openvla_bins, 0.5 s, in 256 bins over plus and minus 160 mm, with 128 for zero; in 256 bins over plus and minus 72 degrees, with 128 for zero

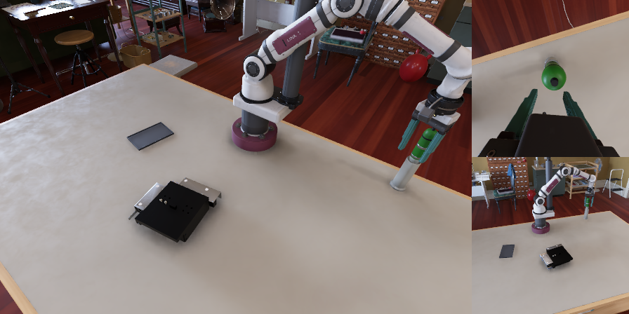R 479 -15 731, -1 73 68, 53 58 -62, 50. Camera 652, 1 -73 -68

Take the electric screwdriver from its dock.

147 123 140 128 128 128 159
